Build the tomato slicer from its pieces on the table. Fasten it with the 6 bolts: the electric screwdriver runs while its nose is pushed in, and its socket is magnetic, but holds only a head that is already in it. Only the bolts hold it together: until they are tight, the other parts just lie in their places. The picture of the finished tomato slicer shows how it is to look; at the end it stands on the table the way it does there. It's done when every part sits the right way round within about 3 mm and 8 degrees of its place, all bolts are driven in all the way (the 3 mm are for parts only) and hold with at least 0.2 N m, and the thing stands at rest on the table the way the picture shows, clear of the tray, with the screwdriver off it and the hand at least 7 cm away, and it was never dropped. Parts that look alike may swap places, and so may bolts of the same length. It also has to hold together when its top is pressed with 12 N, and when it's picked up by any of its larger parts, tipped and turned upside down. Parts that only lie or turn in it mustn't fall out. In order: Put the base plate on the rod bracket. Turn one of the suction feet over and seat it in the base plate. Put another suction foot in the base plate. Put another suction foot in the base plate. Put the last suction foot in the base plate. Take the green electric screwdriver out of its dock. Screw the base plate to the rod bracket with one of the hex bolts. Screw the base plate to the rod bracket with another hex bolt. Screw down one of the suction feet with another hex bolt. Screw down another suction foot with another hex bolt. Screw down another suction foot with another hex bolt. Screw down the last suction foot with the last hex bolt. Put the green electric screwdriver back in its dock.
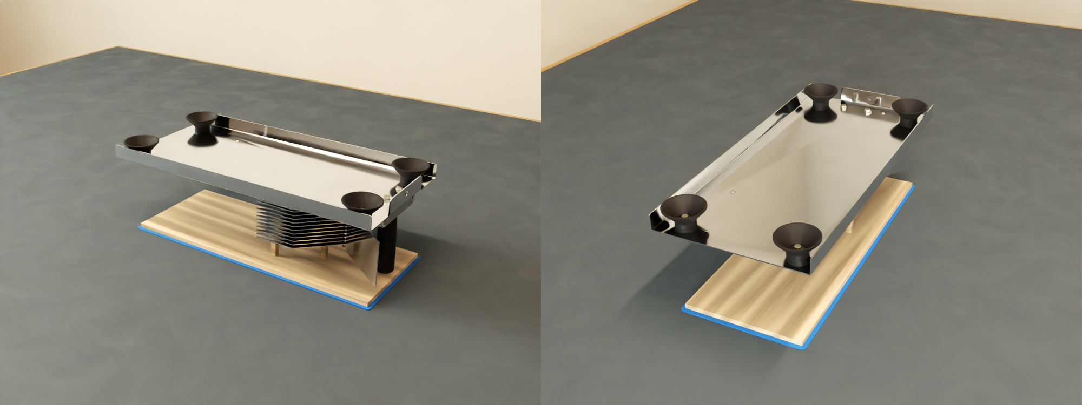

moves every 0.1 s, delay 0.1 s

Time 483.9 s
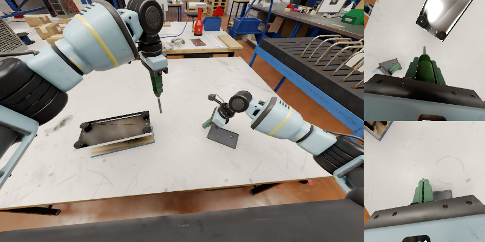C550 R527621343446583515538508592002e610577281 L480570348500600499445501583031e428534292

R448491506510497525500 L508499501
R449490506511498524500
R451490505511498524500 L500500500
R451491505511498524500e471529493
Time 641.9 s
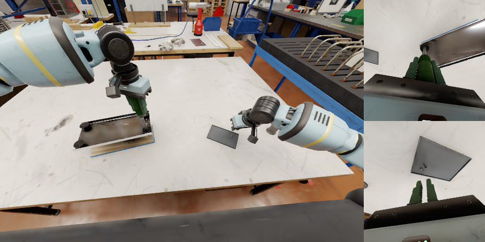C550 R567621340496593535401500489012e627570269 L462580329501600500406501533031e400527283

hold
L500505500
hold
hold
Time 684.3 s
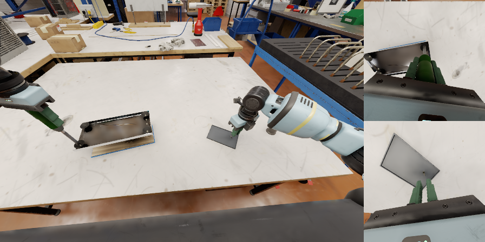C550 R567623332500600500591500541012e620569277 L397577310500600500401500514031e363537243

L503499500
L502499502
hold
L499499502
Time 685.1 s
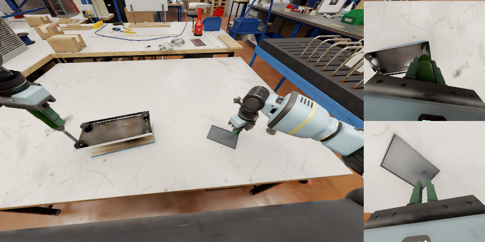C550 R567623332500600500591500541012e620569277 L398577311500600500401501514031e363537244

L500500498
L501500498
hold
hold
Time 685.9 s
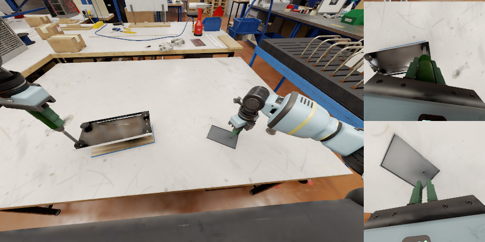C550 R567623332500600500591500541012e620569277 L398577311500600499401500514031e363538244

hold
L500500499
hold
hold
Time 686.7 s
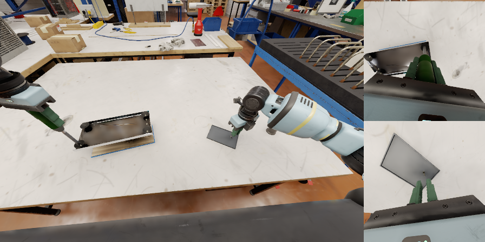C550 R567623332500600500591500541012e620569277 L398577311500600500401500514031e363538243

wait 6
L500499501
hold
hold
L500498500
L499497501
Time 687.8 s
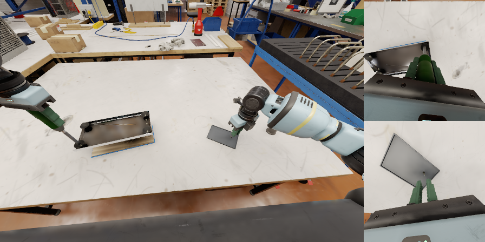C550 R567623332500600500591500541012e620569277 L398577311500600499401501514031e363538244

hold
L500499500
hold
hold
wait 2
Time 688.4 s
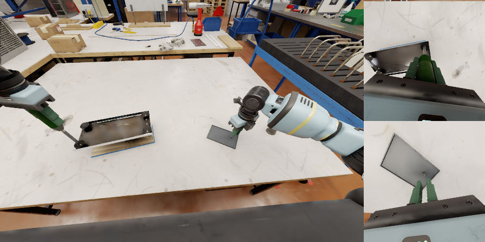C550 R567623332500600500591500541012e620569277 L398577311500600500401500514031e363537244

L500500500
hold
L500501500
L500501500
L501501500
L501501500
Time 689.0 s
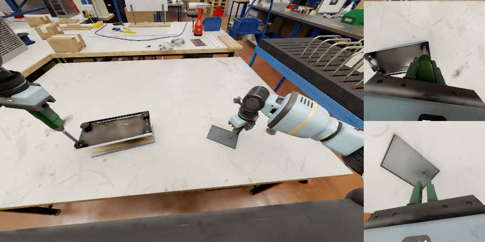C550 R567623332500600500591500541012e620569277 L398577311500600500401500514031e363538244

L500499500
L500500500
hold
hold
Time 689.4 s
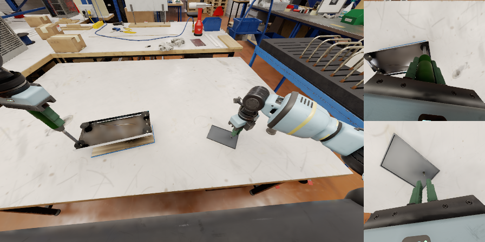C550 R567623332500600500591500541012e620569277 L398578311500600499401501514031e363538244

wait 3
L500500501
L499500502
L499500501
L499500499
L500500498
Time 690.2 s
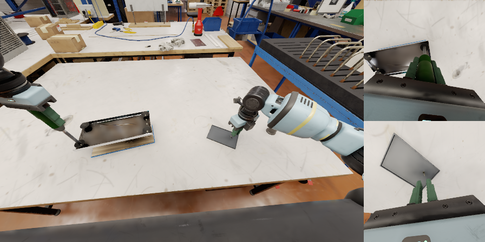C550 R567623332500600500591500541012e620569277 L397578311500600499401501514031e363538244

L502499498
L503498499
L502498501
L501499502
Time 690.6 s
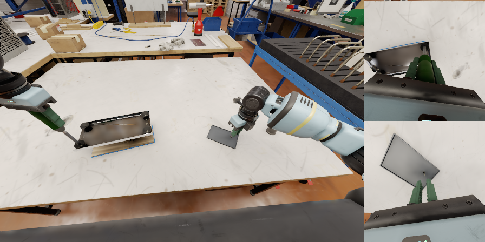C550 R567623332500600500591500541012e620569277 L398578311500600500401500514031e363538244

L499500502
L498500502
hold
L499499500
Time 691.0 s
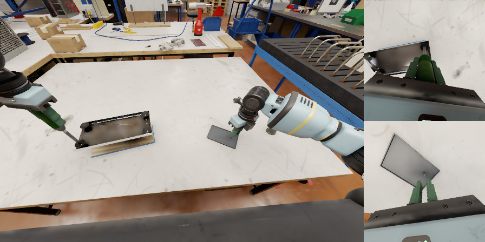C550 R567623332500600500591500541012e620569277 L398578312501600499401501514031e363538244

L499499499
L500499498
L501500498
hold
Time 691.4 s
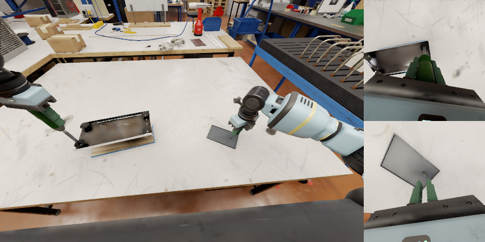C550 R567623332500600500591500541012e620569277 L397578311500600500401500514031e363538244

hold
L501499501
hold
L500499501
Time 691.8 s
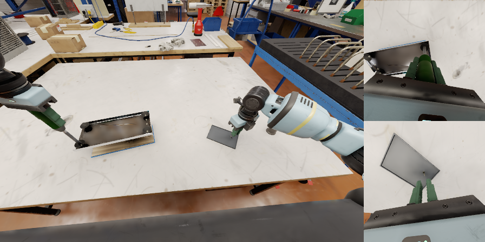C550 R567623332500600500591500541012e620569277 L398578311500600500401500514031e363538244

L499499501
L498499500
L499499499
L500499498
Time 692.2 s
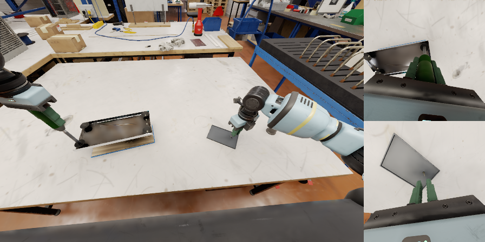C550 R567623332500600500591500541012e620569277 L397578312500600500401501514031e363538244

L501499498
L501500499
L501500500
hold
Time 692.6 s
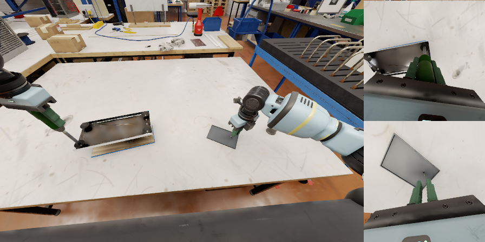C550 R567623332500600500591500541012e620569277 L397578311500600500401500514031e363538244

L500499501
hold
hold
hold
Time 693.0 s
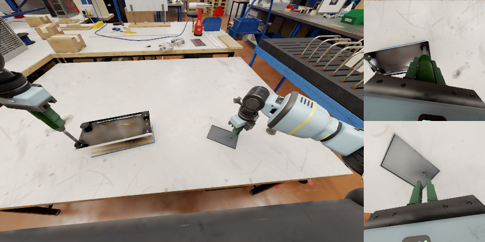C550 R567623332500600500591500541012e620569277 L397578311500600499401500514031e363538244

hold
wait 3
L500499499
hold
L501499499
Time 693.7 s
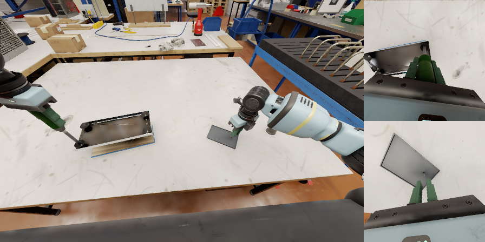C550 R567623332500600500591500541012e620569277 L397578311500600500401500514031e363538244

L501499499
L500499499
L499500499
L499501500
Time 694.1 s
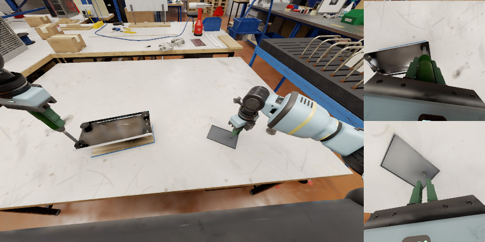C550 R567623332500600500591500541012e620569277 L398578311500600500401500514031e363538243

L499501500
L500501500
L500501500
L500499500
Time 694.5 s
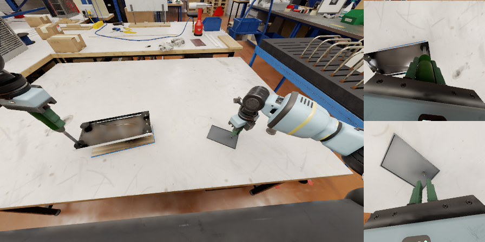C550 R567623332500600500591500541012e620569277 L397579311500600500401500514031e363538243

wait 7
L502499499
hold
hold
L500500501
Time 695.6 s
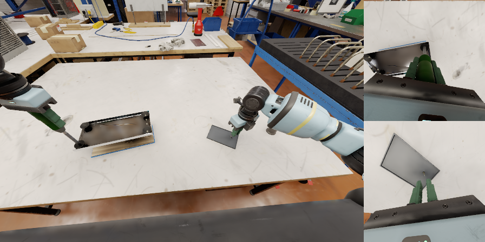C550 R567623332500600500591500541012e620569277 L398579311500600500401500514031e363538243

L500500502
L499499501
L499500500
L499500499
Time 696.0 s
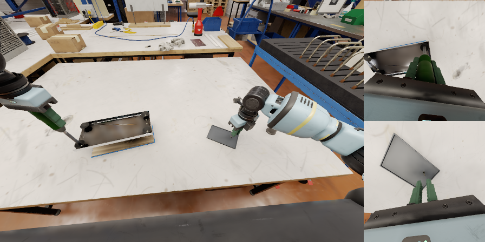C550 R567623332500600500591500541012e620569277 L398579311500600499401501514031e363538244

L500499498
L501499498
hold
L501500500
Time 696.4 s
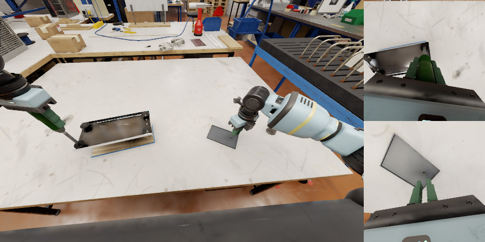C550 R567623332500600500591500541012e620569277 L398579311500600500401500514031e363538243

L501500501
hold
L500500501
L499500501
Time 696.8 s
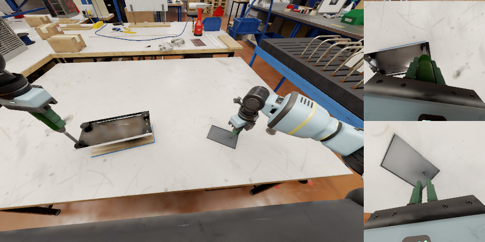C550 R567623332500600500591500541012e620569277 L398579311500600499401500514031e363538244

hold
hold
L499500499
L500500498
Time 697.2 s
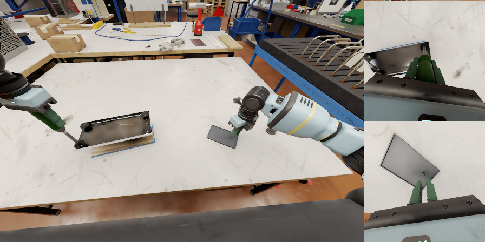C550 R567623332500600500591500541012e620569277 L398579311501600499401501514031e363538244

hold
hold
hold
L500500501
hold
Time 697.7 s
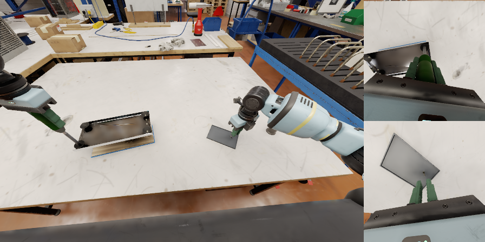C550 R567623332500600500591500541012e620569277 L398579311500600500401500514031e363539243

hold
L500501500
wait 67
L500500500
L500499500
L500498500
L501497500
L501497500
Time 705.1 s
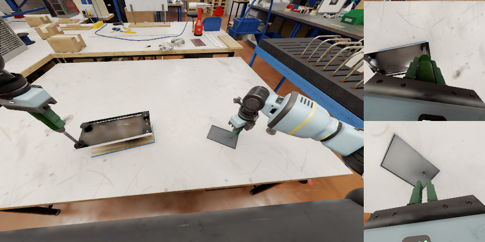C550 R567623331500600500591500541012e620569277 L398579311500600499401500514031e363539243

L500497500
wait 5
L500500500
hold
L500501500
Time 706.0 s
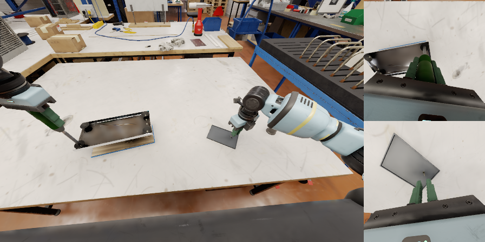C550 R567623332500600500591500541012e620569277 L398578311500600500401501514031e363538243

L500501500
L500501500
L500501499
L500501499
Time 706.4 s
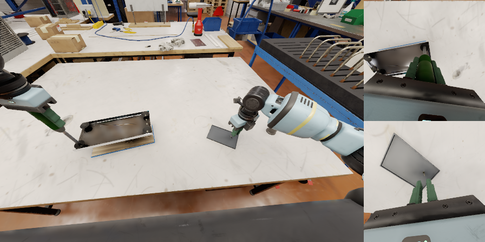C550 R567623332500600500591500541012e620569277 L398579311500600500401500514031e363539243

L500501500
L500499500
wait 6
L500500501
L499500502
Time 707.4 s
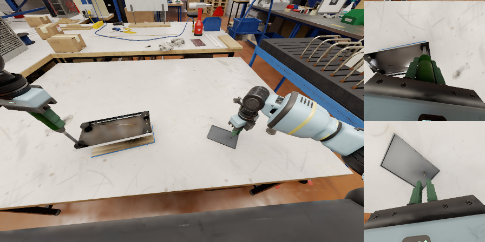C550 R567623332500600500591500541012e620569277 L398579311500600500401500514031e363539243

L499500501
L499500499
L500500498
L501500498
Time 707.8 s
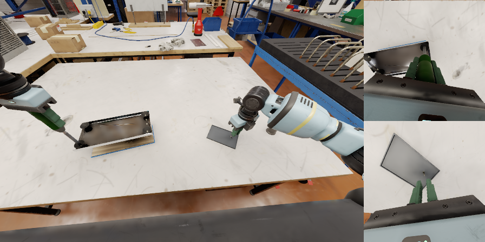C550 R567623332500600500591500541012e620569277 L397579311501600500401501514031e363539243

L502500498
L502500500
L502500501
L501500502
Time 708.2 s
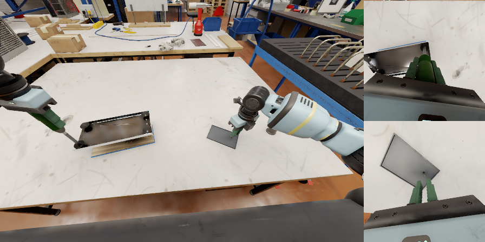C550 R567623332500600500591500541012e620569277 L398579310500600500401500514031e363539243

L500500502
L499500501
L499500499
hold
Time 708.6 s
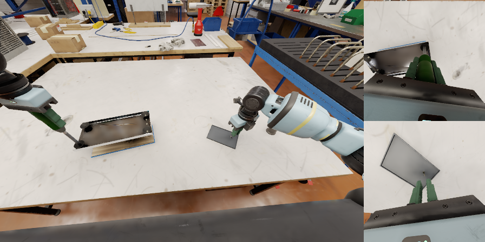C550 R567623332500600500591500541012e620569277 L398579311500600499401500514031e363539244

L500500499
L500500499
L501500499
hold
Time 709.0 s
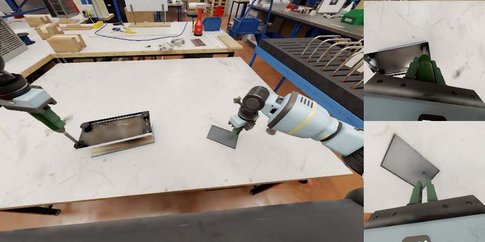C550 R567623332500600500591500541012e620569277 L397579311500600500401500514031e363539243

L501500501
hold
L500500501
L500500501
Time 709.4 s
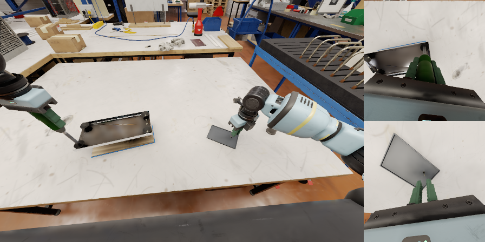C550 R567623332500600500591500541012e620569277 L398579311500600499401500514031e363539244

hold
L500500500
L500500499
hold
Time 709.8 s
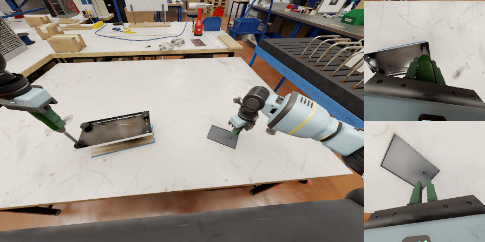C550 R567623332500600500591500541012e620569277 L397579311500600499401500514031e363539243

L501500499
L501500500
hold
hold
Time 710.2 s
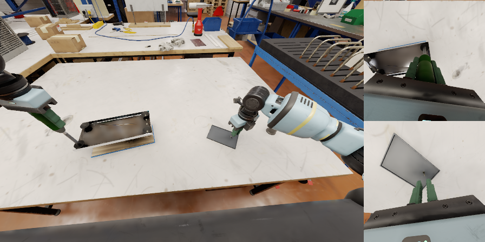C550 R567623332500600500591500541012e620569277 L398579311500600500401500514031e363539243

L500500501
hold
hold
hold
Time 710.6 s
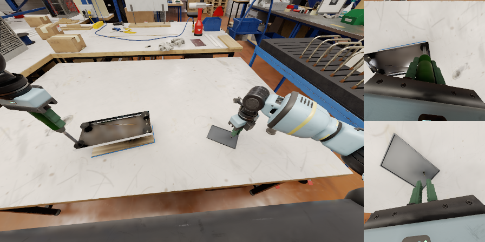C550 R567623332500600500591500541012e620569277 L397579311500600499401500514031e363539244

hold
hold
hold
hold
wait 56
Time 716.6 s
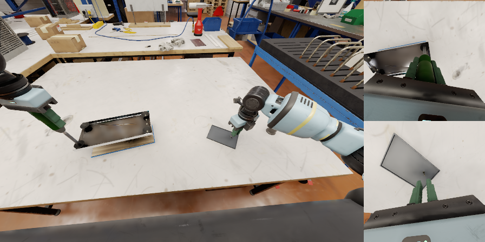C550 R567623332500600500591500541012e620569277 L397579311500600499401500514031e363539244

L500502500
L500503500
hold
L500503500
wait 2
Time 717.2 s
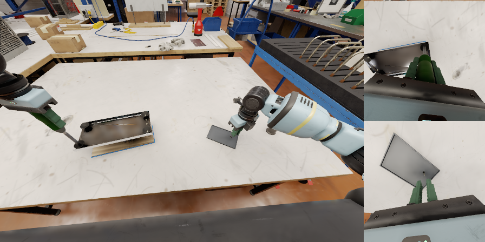C550 R567623332500600500591500541012e620569277 L397579311500600499401500514031e363539244

hold
L500504500
L500505500
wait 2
L500505500
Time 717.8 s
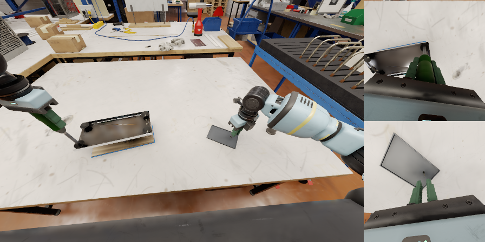C550 R567623332500600500591500541012e620569277 L397580311500600499401500514031e363539244

hold
hold
hold
L500505500
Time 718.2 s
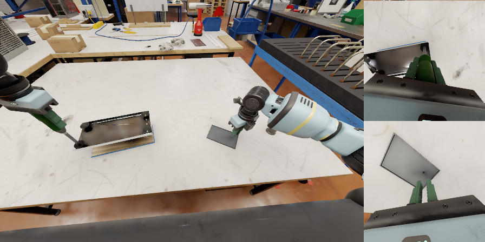C550 R567623332500600500591500541012e620569277 L397580311500600500401500514031e363539244

hold
hold
hold
L500505501
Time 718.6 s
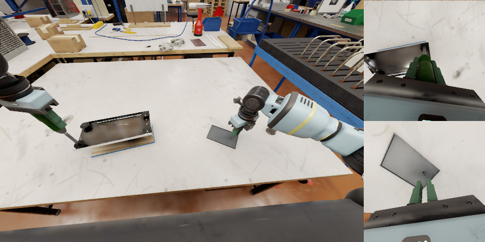C550 R567623332500600500591500541012e620569277 L397580311500600500401500514031e363539244

hold
hold
hold
L500505500
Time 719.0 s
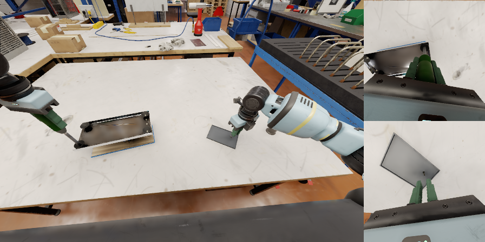C550 R567623332500600500591500541012e620569277 L397580311500600499401500514031e363539244

hold
hold
hold
hold
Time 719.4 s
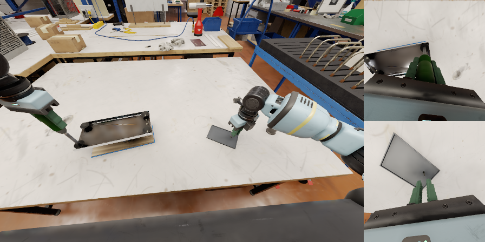C550 R567623332500600500591500541012e620569277 L397581311500600499401500514031e363539244

L500505500
hold
hold
hold
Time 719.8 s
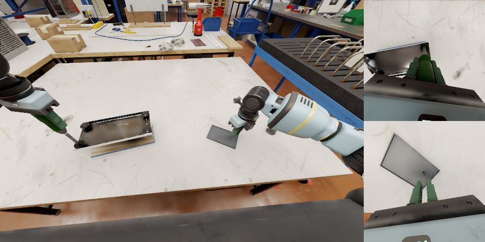C550 R567623332500600500591500541012e620569277 L397581311500600499401500514031e363540244

L500505500
hold
hold
hold
